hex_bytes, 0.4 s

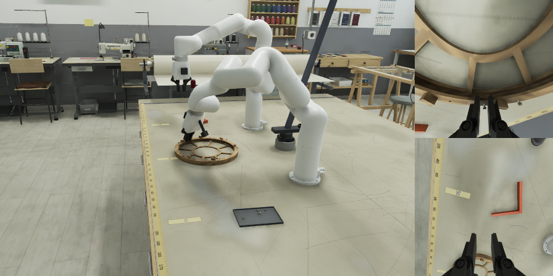R -141 414 1906, 0 100 0, 89 0 45, 24. L -85 598 1595, -27 93 24, -70 -2 -72, 12. Camera 645, 1 35 93, 100 -2 0

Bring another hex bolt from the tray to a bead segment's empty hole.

800800800800800800BAD8298827487F88137E6DC8
